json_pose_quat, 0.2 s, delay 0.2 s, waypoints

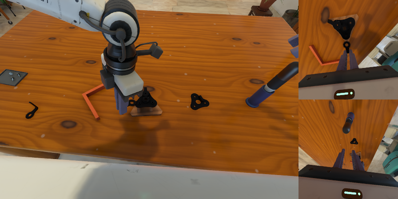R 435 -322 261, 19 46 -87, -96 27 -6, 28. L 346 107 76, -11 14 -98, -80 -60 0, 10. Base. Head 4 57. Camera 140 5 453, 54 3 -84, 6 -100 0
{"right": {"position": [0.435, -0.322, 0.261], "rotation": [0.223, -0.591, 0.764, 0.131], "gripper": 0.028}, "left": {"position": [0.346, 0.107, 0.076], "rotation": [0.040, -0.889, 0.448, 0.081], "gripper": 0.010}, "base": [0.000, 0.000, 0.000], "head": [0.064, 0.994]}

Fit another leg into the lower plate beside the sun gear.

{"right": {"rotation": [0.224, -0.592, 0.763, 0.133]}, "left": {"position": [0.359, 0.090, 0.064], "rotation": [0.037, -0.888, 0.452, 0.084], "gripper": 0.000}, "head": [0.063, 0.986]}
